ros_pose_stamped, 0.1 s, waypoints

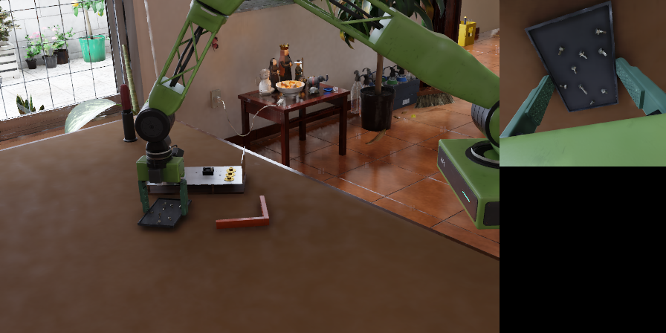R 907 -1 21, 0 0 -100, -98 19 0, 96. Base. Camera 608 1386 725, 5 -92 -39, -100 -4 -4
pose: {position: {x: 0.9073, y: -0.0013, z: 0.0207}, orientation: {x: 0.637, y: -0.770, z: -0.002, w: 0.001}}
gripper: {position: 0.0957}
base: {forward: 0.0000, left: 0.0000, turn_left: 0.000}

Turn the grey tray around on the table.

pose: {position: {x: 0.9073, y: -0.0013, z: 0.0427}, orientation: {x: 0.587, y: -0.809, z: -0.002, w: 0.001}}
gripper: {position: 0.0859}
base: {forward: 0.0006, left: -0.0007, turn_left: 0.001}
